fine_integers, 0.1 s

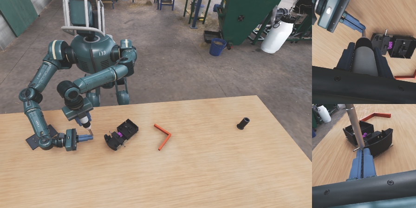R 553 -24 83, -15 97 -21, 99 16 0, 2. L 550 -13 238, 0 0 -100, -52 86 0, 37. Base. Camera 1007 230 863, -64 15 -75, 16 99 6
55338,-2381,8280,-12333,-14435,-9951,160,54997,-1315,23758,8432,-30237,2,3660,0,0,0

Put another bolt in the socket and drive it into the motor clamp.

55321,-2372,8364,-12341,-14430,-9941,36,55030,-1437,23748,12809,-28659,8,0,3,2,0
